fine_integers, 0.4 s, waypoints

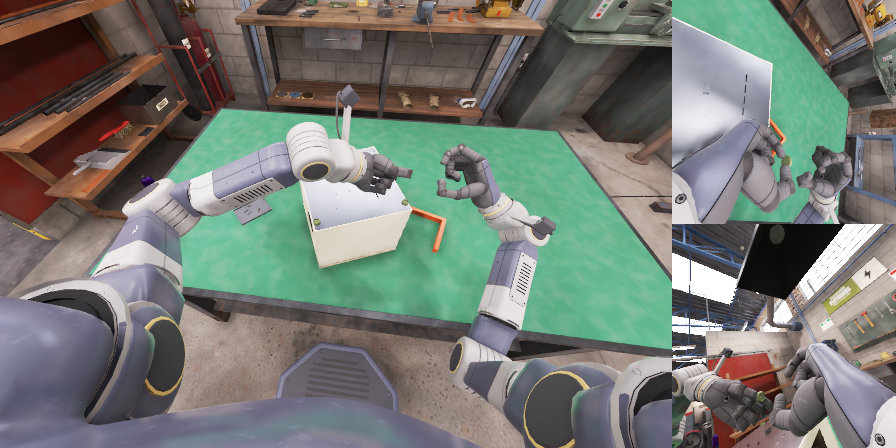R 495 -158 1057, 0 100 0, 71 0 70, 15, tips 18 26 107, 17 68 108, 7 44 74, -10 40 66, -22 39 59. L 483 -101 1051, 1 -97 -23, -73 -16 66, 3, tips 17 -33 106, 18 -59 108, 7 -44 69, -10 -41 62, -21 -40 56. Base. Camera 106 9 1381, 57 7 -82, 13 -99 0
49459,-15831,105721,-7350,-17580,-17585,1534,1763,2552,10662,1736,6801,10817,664,4372,7379,-959,4016,6606,-2167,3888,5921,48281,-10132,105054,16908,-7219,5930,314,1733,-3313,10617,1822,-5896,10775,654,-4358,6943,-1000,-4122,6167,-2141,-3998,5560,0,0,0

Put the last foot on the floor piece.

49452,-15891,105702,-7350,-17582,-17583,1526,1761,2615,10663,1807,6721,10792,665,4373,7389,-959,4018,6618,-2157,3882,5918,49091,-14523,105498,16688,-5997,6667,182,1715,-3388,10548,1851,-5755,10708,650,-4375,6939,-1010,-4136,6096,-2065,-3977,5483,0,-1,0
